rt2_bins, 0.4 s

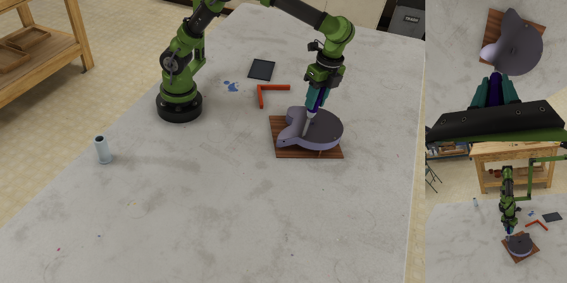R 467 -5 202, -4 -5 -100, 60 80 -6, 28. Camera 542 -841 811, -31 64 -70, 90 44 1

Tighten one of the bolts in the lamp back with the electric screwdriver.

0 125 123 126 136 123 128 255
